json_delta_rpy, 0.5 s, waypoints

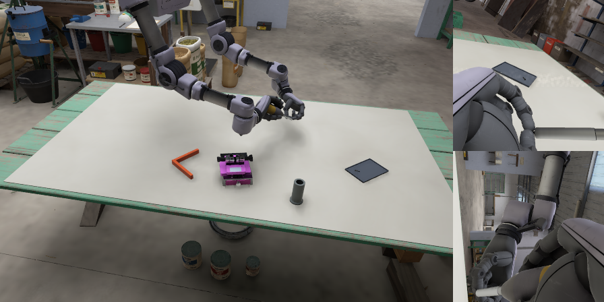R 536 2 177, 66 65 -38, -47 75 46, 25, tips 15 22 124, 22 64 125, 5 61 126, -12 56 122, -30 57 109. L 585 76 109, 8 -81 -58, -100 -7 -4, 0, tips 16 -41 108, 21 -53 109, 5 -44 69, -11 -41 61, -27 -39 56. Base. Camera 851 -1183 827, -34 74 -58, 90 43 1

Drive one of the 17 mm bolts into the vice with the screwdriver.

{"right": {"position": {"x": 0.3, "y": -0.4, "z": 0.3}, "rotation": {"roll": -0.2, "pitch": 0.1, "yaw": 0.1}, "grip": 0.12, "thumb": {"thumb_x": 5.3, "thumb_y": 38.8, "thumb_z": -14.9}, "index": {"index_x": -2.0, "index_y": -27.4, "index_z": -12.7}, "middle": {"middle_x": 0.0, "middle_y": -9.0, "middle_z": -4.0}, "ring": {"ring_x": -0.3, "ring_y": 0.0, "ring_z": 0.0}, "little": {"little_x": -0.2, "little_y": -0.1, "little_z": 0.0}}, "left": {"position": {"x": -0.6, "y": -1.3, "z": -1.7}, "rotation": {"roll": -0.1, "pitch": 0.0, "yaw": 0.5}, "thumb": {"thumb_x": 1.1, "thumb_y": -2.2, "thumb_z": -0.1}, "index": {"index_x": 0.0, "index_y": 1.1, "index_z": -0.9}, "middle": {"middle_x": 0.0, "middle_y": 0.0, "middle_z": -0.1}, "ring": {"ring_x": -0.1, "ring_y": 0.2, "ring_z": 0.2}, "little": {"little_x": 0.0, "little_y": 0.0, "little_z": -0.6}}, "base": {"forward": 0.5, "left": 0.1, "turn_left": 0.0}}
